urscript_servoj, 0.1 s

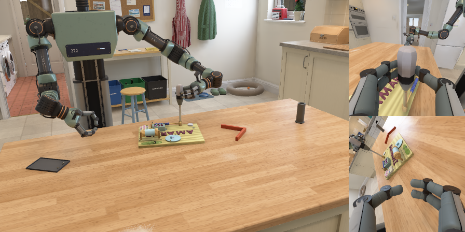R joints 15 -2 84 53 -96 57, 499 -29 106, -1 82 -57, 65 -43 -63, 14, tips 0 -16 130, 12 15 131, -12 15 131. L joints -5 55 66 139 -94 -19, 409 406 188, 23 -96 -16, -97 -23 -1, 27, tips 0 22 144, 12 -23 146, -12 -22 146. Torso joints 731. Base. Camera 1845 -94 617, -89 29 -34, 32 95 -4
servoj([0.2660, -0.0421, 1.4675, 0.9285, -1.6701, 0.9965]) # right
rq_move(228) # right
set_thumb([0.000, -0.016, 0.130]) # right
set_index([0.012, 0.015, 0.131]) # right
set_middle([-0.012, 0.015, 0.131]) # right
servoj([-0.0794, 0.9672, 1.1495, 2.4174, -1.6412, -0.3330]) # left
rq_move(200) # left
set_thumb([0.000, 0.022, 0.144]) # left
set_index([0.012, -0.023, 0.146]) # left
set_middle([-0.012, -0.022, 0.146]) # left
set_torso([0.731])
set_base([0.000, 0.000, 0.0000])

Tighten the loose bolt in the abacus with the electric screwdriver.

servoj([0.2652, -0.0412, 1.4686, 0.9294, -1.6702, 0.9967]) # right
set_middle([-0.012, 0.014, 0.131]) # right
servoj([-0.1456, 1.0018, 1.1985, 2.4837, -1.5685, -0.3458]) # left
rq_move(230) # left
set_thumb([0.000, -0.009, 0.128]) # left
set_index([0.012, 0.004, 0.136]) # left
set_middle([-0.012, 0.002, 0.137]) # left
set_base([0.000, 0.000, -0.0001])
